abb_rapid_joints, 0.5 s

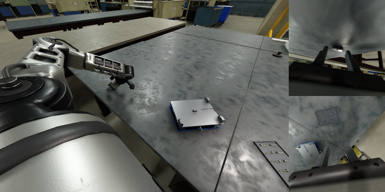R joints 113 48 -89 98 -72 105 94, 429 -223 292, 0 0 -100, -67 -75 0, 44. L joints 81 79 -111 99 52 -95 141, 311 570 24, -25 66 -71, -93 -36 0, 51. Torso joints 338. Base. Head 44 45. Camera 98 57 453, 50 49 -71, 70 -72 0
T_ROB_R: MoveAbsJ [113.3,48.0,-89.0,98.0,-71.6,105.5,94.4], vmax, fine, tool0;
T_ROB_R: g_MoveTo 44.2;
T_ROB_L: MoveAbsJ [81.3,78.7,-111.3,99.3,51.9,-94.8,140.7], vmax, fine, tool0;
T_ROB_L: g_MoveTo 50.7;
Set_torso [338.3];
Set_base [0.0,0.0,0.0];
Set_head [44.2,45.3];

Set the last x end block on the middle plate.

T_ROB_L: MoveAbsJ [80.0,78.2,-111.6,98.1,51.7,-93.3,141.1], vmax, fine, tool0;
T_ROB_L: g_MoveTo 44.7;
